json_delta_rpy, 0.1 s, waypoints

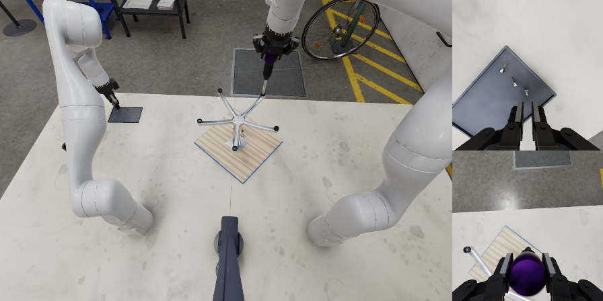R 532 -108 1137, 38 -1 -92, -5 -100 -1, 36. L 584 572 807, 0 0 -100, 68 73 0, 10. Camera -93 4 1570, 51 3 -86, 6 -100 0

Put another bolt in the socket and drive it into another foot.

{"right": {"position": {"x": 0.0, "y": 0.0, "z": -5.4}, "rotation": {"roll": 0.0, "pitch": 0.7, "yaw": 0.0}, "grip": 0.31}, "left": {"position": {"x": -0.3, "y": 0.3, "z": -0.3}, "rotation": {"roll": 0.0, "pitch": 0.0, "yaw": 1.0}, "grip": 0.12}}
